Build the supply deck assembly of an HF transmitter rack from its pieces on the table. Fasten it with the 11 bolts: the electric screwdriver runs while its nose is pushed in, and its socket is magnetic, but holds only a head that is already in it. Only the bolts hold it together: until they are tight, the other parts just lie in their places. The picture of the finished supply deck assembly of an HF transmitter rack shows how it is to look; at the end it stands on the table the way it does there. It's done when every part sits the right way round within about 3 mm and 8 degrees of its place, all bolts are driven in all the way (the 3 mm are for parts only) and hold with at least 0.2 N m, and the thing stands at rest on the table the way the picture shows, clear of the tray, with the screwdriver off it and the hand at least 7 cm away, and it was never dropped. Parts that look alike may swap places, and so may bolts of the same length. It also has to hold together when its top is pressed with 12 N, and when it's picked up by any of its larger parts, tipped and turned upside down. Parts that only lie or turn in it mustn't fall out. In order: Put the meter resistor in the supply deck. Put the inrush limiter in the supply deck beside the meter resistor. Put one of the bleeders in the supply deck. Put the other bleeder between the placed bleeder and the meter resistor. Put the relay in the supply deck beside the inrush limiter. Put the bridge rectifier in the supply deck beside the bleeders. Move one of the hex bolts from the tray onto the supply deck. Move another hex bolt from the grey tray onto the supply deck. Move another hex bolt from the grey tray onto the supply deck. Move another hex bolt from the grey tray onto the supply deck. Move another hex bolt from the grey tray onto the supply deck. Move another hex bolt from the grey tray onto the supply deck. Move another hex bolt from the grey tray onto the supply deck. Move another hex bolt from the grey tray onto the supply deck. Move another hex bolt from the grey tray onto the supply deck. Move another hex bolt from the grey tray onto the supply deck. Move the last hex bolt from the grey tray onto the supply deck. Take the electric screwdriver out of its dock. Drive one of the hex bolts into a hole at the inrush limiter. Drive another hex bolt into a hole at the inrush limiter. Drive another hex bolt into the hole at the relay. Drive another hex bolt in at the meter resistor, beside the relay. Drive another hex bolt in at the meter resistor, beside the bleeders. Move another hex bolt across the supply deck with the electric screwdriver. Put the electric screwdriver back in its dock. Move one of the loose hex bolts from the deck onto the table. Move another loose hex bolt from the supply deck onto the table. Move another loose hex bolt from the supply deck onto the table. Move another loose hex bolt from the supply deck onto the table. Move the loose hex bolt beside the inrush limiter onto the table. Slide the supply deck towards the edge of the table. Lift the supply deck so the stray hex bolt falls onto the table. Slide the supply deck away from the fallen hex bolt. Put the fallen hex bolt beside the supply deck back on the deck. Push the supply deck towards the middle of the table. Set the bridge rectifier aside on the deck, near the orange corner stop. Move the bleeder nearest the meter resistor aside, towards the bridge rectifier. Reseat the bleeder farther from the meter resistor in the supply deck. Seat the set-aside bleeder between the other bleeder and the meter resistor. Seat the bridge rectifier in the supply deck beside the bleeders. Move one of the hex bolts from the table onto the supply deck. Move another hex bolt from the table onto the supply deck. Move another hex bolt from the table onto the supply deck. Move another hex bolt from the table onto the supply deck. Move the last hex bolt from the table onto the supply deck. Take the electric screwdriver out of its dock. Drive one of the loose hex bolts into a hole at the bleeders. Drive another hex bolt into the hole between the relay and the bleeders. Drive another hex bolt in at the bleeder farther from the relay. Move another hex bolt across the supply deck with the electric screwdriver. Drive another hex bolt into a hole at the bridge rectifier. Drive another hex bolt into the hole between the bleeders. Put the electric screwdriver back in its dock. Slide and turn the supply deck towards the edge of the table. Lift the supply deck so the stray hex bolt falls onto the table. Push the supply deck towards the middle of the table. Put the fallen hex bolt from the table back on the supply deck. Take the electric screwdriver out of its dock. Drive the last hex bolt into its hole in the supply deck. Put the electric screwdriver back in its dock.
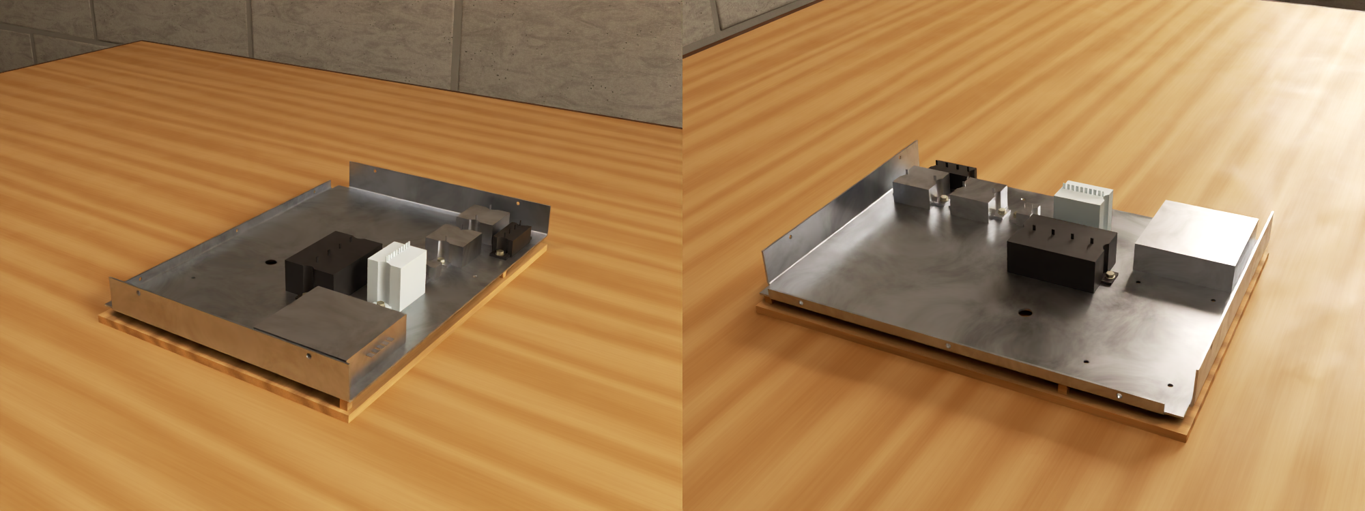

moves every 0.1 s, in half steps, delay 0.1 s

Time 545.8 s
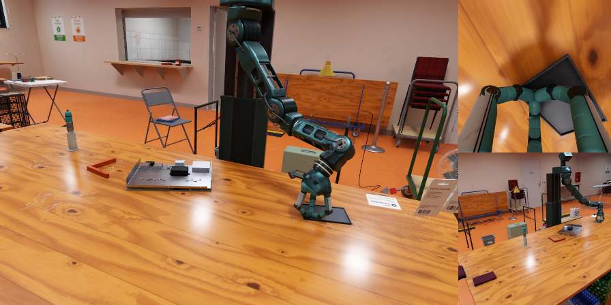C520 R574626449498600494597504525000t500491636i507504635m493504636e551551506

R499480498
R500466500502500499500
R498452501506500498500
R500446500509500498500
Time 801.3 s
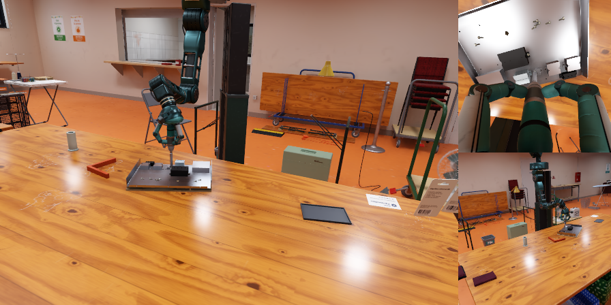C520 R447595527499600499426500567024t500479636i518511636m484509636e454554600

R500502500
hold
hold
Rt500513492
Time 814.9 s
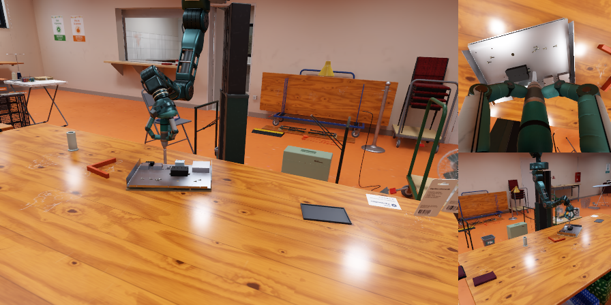C520 R443586511499600499424500565024t500479636i518510636m484509636e449547583

R489498462i480487481m518488483
R496498480i480487481m518488483
R499498493i480487481m518488483
Ri480487481m518488483
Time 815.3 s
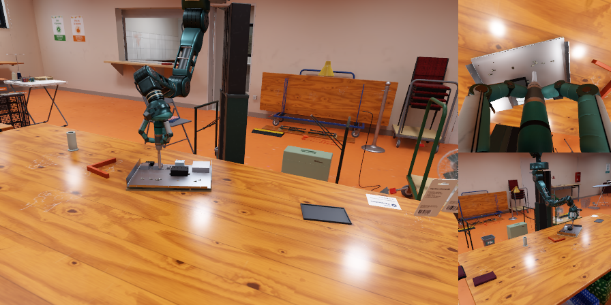C520 R440586502499600499423500564024t500479636i518510636m484509636e447543575

Ri480487481m518488483
Ri480487482m518488483
Ri480487482m518488483
Ri480487482m518488483
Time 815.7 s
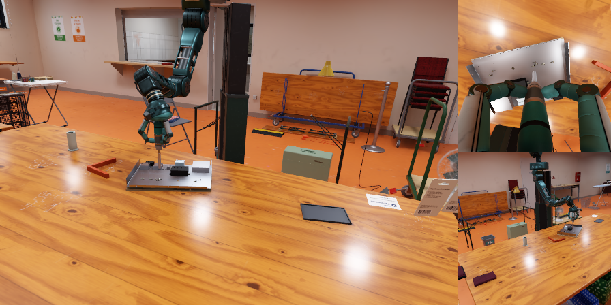C520 R440586501498600499423500564024t500479636i518510636m484509636e447543575

Ri480487482m518488483
Ri480487482m518488483
Ri480487482m518488483
Ri480487482m518488483
Ri480487482m518488483
R499502498i480487482m518488483
R499508496i480487482m518488483
R498518494i480487482m518488483
R499526493i480487482m518488483
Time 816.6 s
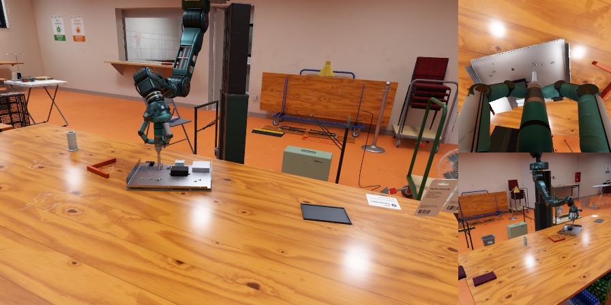C520 R440588501498600499423500564024t500479636i518510636m484509636e446542575

R498528491i480487482m518488483
R498528491i480487482m518488483
R499524496i480487482m518488483
R502518499i480487482m518488483
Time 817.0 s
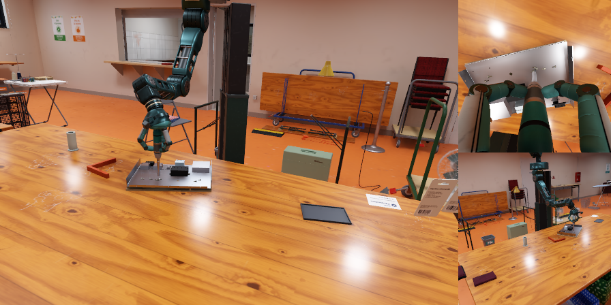C520 R440594499498600499423500564024t500479636i518510636m484509636e446542574

R502510499i480487482m518488483
R503506500i480487482m518488483
Ri480487482m518488483
Ri480487482m518488483
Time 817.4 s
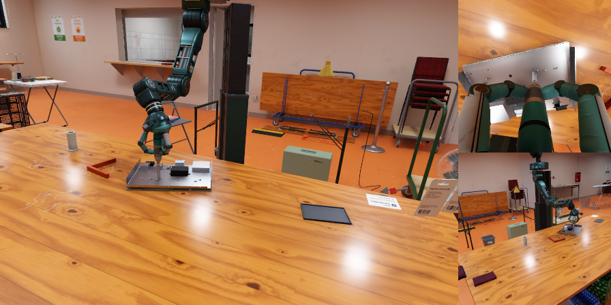C520 R440596499498600499423500564024t500479636i518510636m484509636e446542574

Ri480487482m518488483
Ri480487482m518488483
Ri480487482m518488483
Ri480487482m518488483
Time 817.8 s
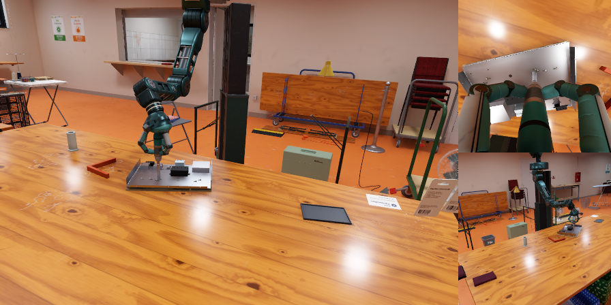C520 R440596499498600498423500564024t500479636i518510636m484509636e446542574

Ri480487482m518488483
R503500500i480487482m518487483
R506500501499504498500i480487482m518487483
R513500500499510498500i480487482m518487483
